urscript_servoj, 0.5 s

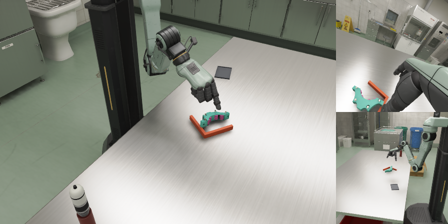R joints 51 10 130 24 -101 -5, 461 -296 915, 19 13 -97, 86 -50 10, 82, tips 19 -13 147, 20 124 149, 8 53 90, -13 48 80. Torso joints 563. Base. Camera 694 -1130 1542, -33 71 -63, 91 41 -1
servoj([0.8984, 0.1827, 2.2673, 0.4174, -1.7615, -0.0839])
rq_move(73)
set_thumb([0.019, -0.013, 0.147])
set_index([0.020, 0.124, 0.149])
set_middle([0.008, 0.053, 0.090])
set_ring([-0.013, 0.048, 0.080])
set_torso([0.563])
set_base([0.000, 0.000, 0.0000])

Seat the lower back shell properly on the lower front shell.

servoj([0.8956, 0.1575, 2.2528, 0.4127, -1.7244, -0.0985])
rq_move(106)
set_thumb([0.019, -0.002, 0.149])
set_index([0.020, 0.112, 0.150])
set_ring([-0.013, 0.048, 0.079])
set_base([0.000, 0.000, -0.0003])
